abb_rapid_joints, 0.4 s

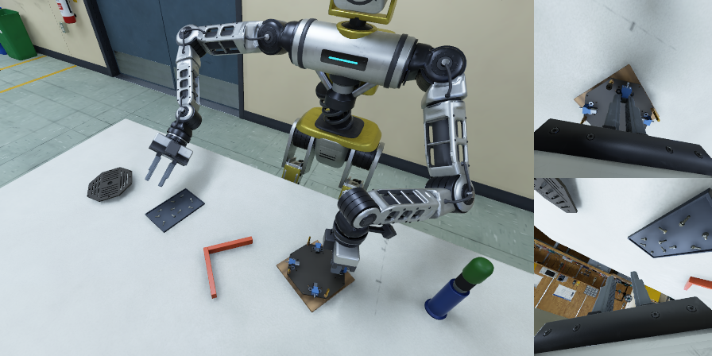R joints 15 81 -49 116 -5 -31 47, 474 -372 107, 85 2 -52, -36 74 -56, 27. L joints 38 26 -43 95 -136 106 149, 447 161 56, 0 0 -100, 96 29 0, 11. Torso joints 411. Base. Camera 842 157 658, -66 -32 -68, -47 88 4
T_ROB_R: MoveAbsJ [15.0,80.9,-49.1,115.6,-5.3,-31.0,46.6], vmax, fine, tool0;
T_ROB_R: g_MoveTo 27.4;
T_ROB_L: MoveAbsJ [37.8,25.8,-42.6,95.2,-136.0,106.4,149.4], vmax, fine, tool0;
T_ROB_L: g_MoveTo 10.6;
Set_torso [410.9];
Set_base [0.0,0.0,0.0];

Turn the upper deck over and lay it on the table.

T_ROB_R: MoveAbsJ [14.4,80.3,-52.1,116.4,-7.5,-54.1,34.0], vmax, fine, tool0;
T_ROB_L: MoveAbsJ [37.4,25.8,-42.8,95.0,-136.3,105.6,149.1], vmax, fine, tool0;
T_ROB_L: g_MoveTo 0.0;
Set_base [-0.3,0.0,0.0];
